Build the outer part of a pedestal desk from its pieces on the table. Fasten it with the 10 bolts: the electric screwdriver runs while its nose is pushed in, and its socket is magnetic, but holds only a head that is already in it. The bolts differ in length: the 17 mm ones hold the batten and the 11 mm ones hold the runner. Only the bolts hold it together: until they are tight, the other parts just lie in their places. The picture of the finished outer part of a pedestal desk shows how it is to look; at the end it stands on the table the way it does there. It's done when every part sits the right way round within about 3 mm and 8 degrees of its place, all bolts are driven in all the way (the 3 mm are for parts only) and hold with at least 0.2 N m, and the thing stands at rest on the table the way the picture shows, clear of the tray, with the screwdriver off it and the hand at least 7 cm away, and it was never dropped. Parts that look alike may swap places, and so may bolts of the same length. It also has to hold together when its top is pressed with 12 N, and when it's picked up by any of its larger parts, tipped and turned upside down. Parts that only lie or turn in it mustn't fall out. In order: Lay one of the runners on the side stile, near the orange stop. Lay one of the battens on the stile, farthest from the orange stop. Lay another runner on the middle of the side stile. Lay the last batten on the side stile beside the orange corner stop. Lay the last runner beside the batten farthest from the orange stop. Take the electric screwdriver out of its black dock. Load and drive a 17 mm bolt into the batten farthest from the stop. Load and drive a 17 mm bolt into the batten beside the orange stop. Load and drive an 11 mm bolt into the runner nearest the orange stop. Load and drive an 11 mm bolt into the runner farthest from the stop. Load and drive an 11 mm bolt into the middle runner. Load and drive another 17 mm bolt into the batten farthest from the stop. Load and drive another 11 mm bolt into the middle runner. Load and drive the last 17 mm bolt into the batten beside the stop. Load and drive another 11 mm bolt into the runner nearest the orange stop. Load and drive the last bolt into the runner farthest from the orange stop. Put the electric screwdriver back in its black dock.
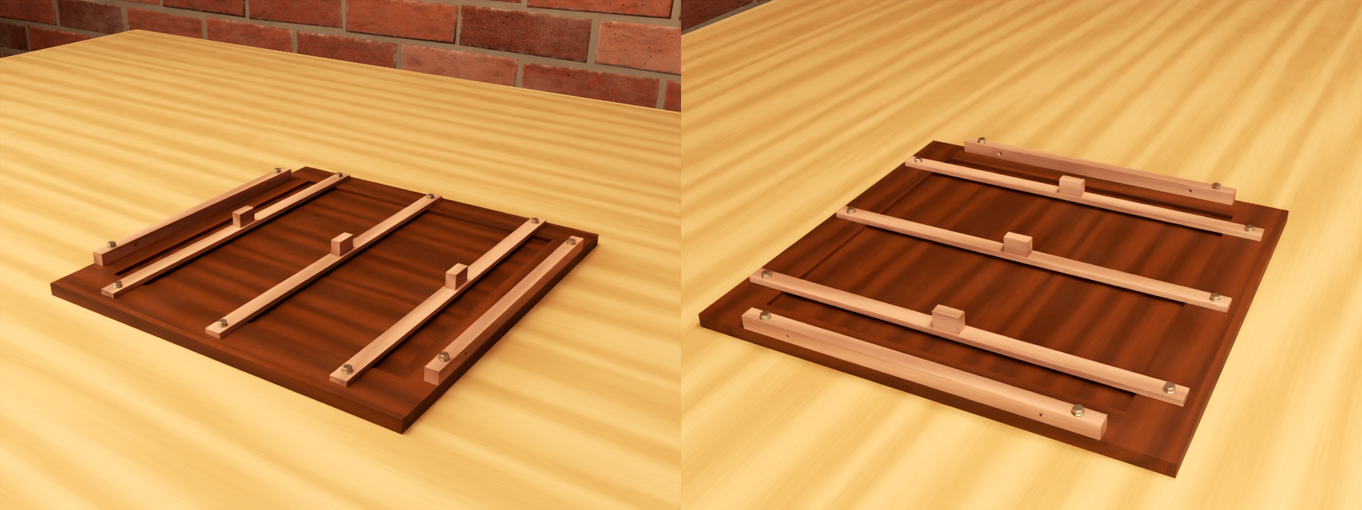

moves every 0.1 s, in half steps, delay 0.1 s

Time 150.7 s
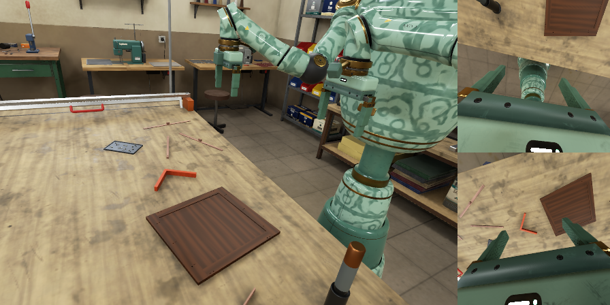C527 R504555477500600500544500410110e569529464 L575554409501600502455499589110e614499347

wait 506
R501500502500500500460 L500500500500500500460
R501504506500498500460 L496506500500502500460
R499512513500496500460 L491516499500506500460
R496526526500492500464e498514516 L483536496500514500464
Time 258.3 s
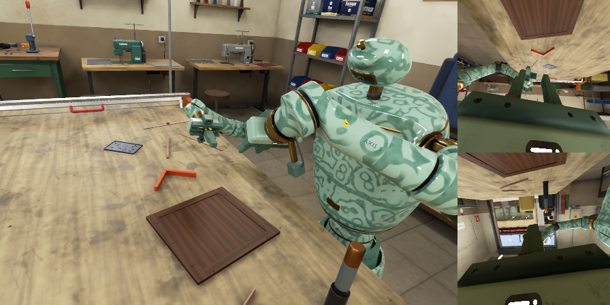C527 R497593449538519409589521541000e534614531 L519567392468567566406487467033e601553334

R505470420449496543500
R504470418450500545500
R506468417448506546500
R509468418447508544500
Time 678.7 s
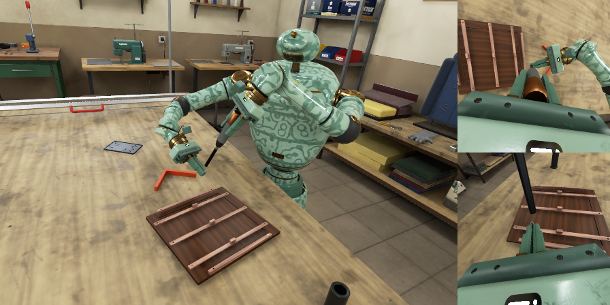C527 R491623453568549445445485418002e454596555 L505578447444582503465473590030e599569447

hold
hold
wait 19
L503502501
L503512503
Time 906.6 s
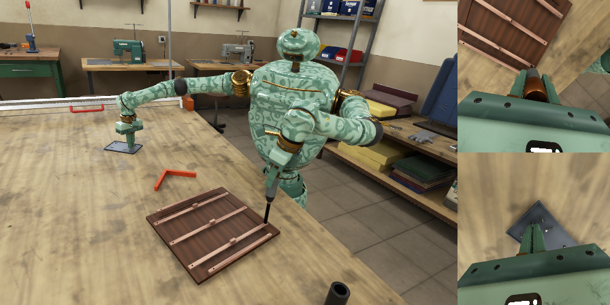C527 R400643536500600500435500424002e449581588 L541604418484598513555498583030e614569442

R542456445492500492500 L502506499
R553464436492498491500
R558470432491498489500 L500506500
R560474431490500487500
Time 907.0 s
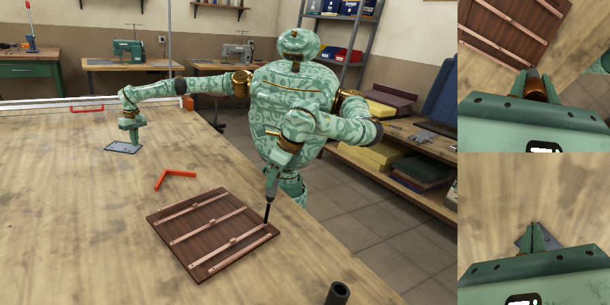C527 R410634524506600494435500424002e448579586 L542605418483598513555498583030e614569442

R563476428490500487500
R564474425490498487500
R564476425490498487500 L500506500
R566478424491500489500
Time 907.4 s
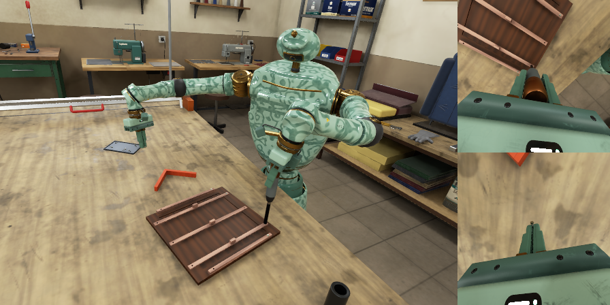C527 R424629508516598487436500423002e448580580 L541605418483598513555498583030e614569442

R563478423491500489500
R560478422490500487500
R559482423491500489500 L502506499
R562484426489498489500
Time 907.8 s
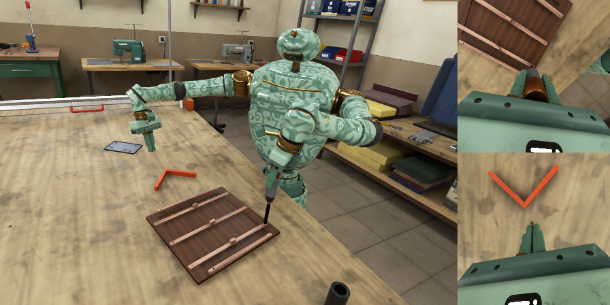C527 R437624491525595481436501423002e448582570 L541605418483598513555498583030e614569442

R563490428489498489500
R561498428491500489500 L500506500
R563506428490500487500
R563510428488500488500
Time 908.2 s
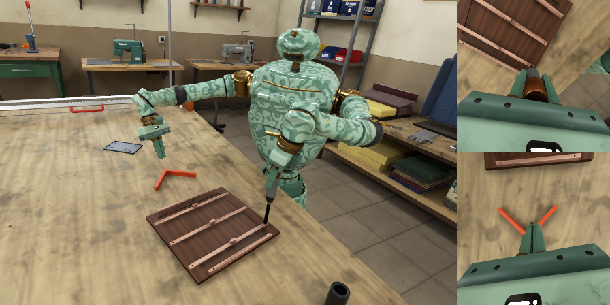C527 R451623475533591475436501423002e450584559 L541605418483598513555498583030e614569442

R564514425489500489500
R562518421489500489500
R562520421489500489500
R562520426489500489500
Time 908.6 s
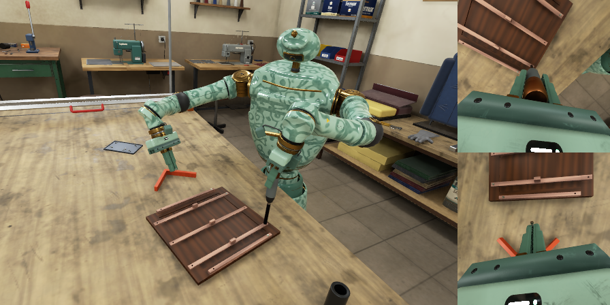C527 R465626458541585468437501422002e454589548 L541605418483598513555498583030e614569442

R560518427489500489500
R559518425489500489500 L501506502
R559518425489500489500
R558520427489500489500
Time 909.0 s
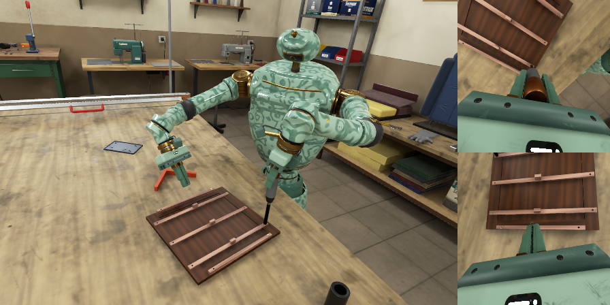C527 R479630442548579463438501422002e462593535 L541605418483598513555498583030e614569442

R551522437490500491500
R546524446492500492500 L500506500
R538528456493502494500
R528530464493502494500
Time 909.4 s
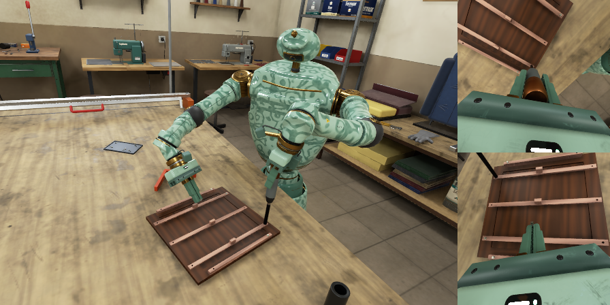C527 R490635429554573458438501421002e473596523 L541605418483598513555498583030e614569442

R516530476
R508530488
R502524495
R499518498
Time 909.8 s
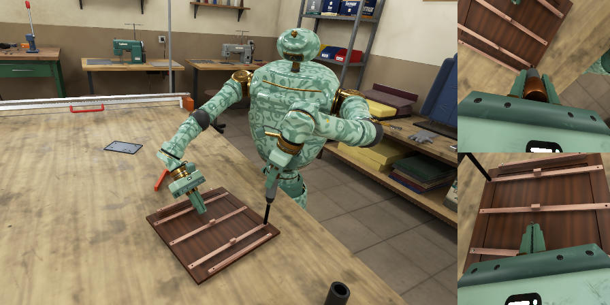C527 R493642424556571456438501422002e479598518 L541605418483598513555498583030e614569442

hold
hold
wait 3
R498502501 L500506500
R498504501
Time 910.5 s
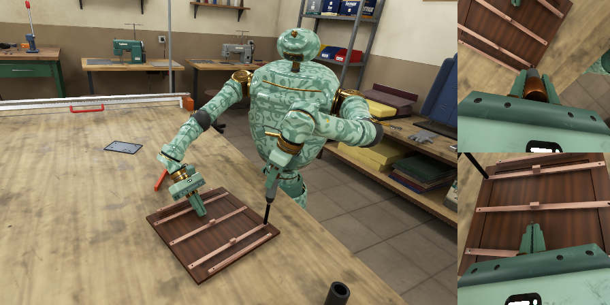C527 R493643424555571456437500422002e480598517 L541605418483598513555498583030e614569442

R500506500
R500508500500500500500
R500510500
hold
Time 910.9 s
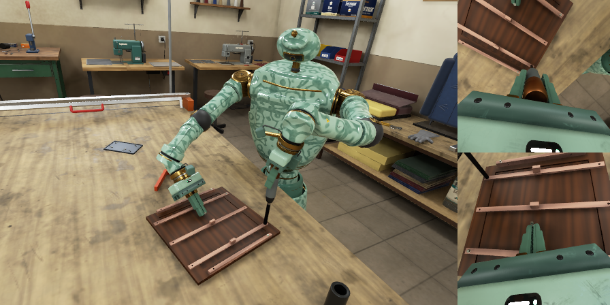C527 R493643424556570456438500422002e480598517 L541605418483598513555498583030e614569442

L500508500
hold
hold
hold
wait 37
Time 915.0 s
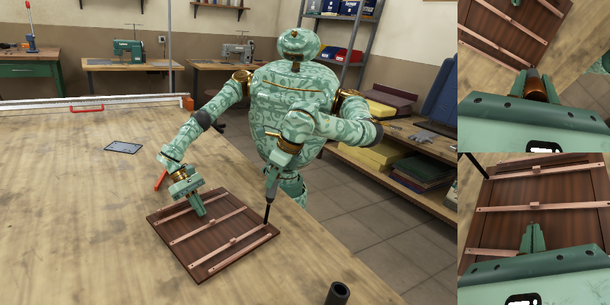C527 R493643424556570456438500422002e480598517 L542605418483598513555499583030e615570442

hold
hold
hold
L499502498
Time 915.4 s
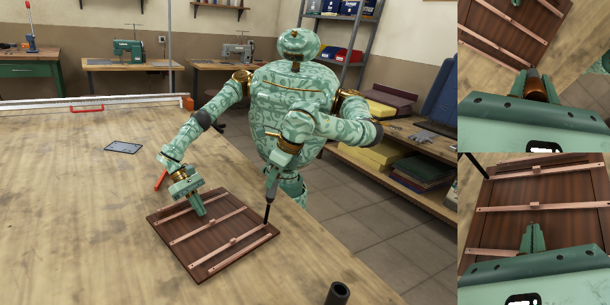C527 R493643424556570456438500422002e480598517 L542605418483598513555499583030e615570442

L501496497
L501488497
L501480497
L498468501
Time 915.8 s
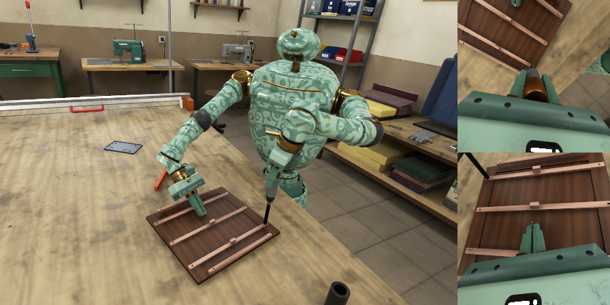C527 R493643424556570456438500422002e480598517 L542604418483598514555498583030e614569442

L494468502
R501504502 L484468509503488503500
R501494502 L469464520509472511500
R502474510500498500500e489506511 L453456533514458518500
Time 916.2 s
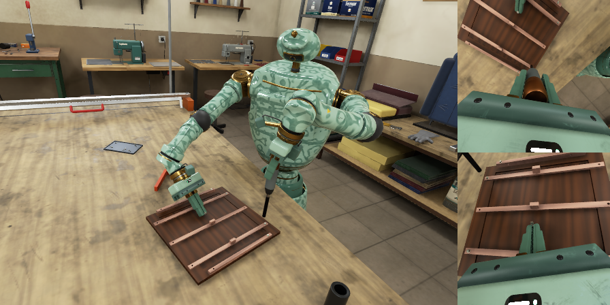C527 R493643424556570456438500422002e480598518 L539597419481597514550497587030e613565442

R505450528498494496500 L442450542520448522500
R507448551498490494500 L435450547525444524500
R508458570497484493500 L431454547529446522500
R508468575498482490500 L433462546528452521500
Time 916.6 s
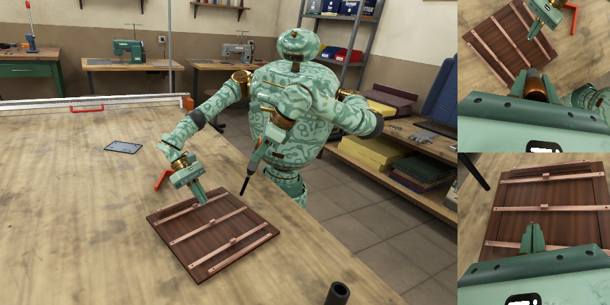C527 R494634431559569458442500419002e474600524 L526587428459590517514487598030e613563442

R507476569498484490500 L441472540525460518500
R508480560499488492500 L451484534521468515500
R506482550499490494500 L462496527518478512500
R503486538498492494500 L474504520511488506500
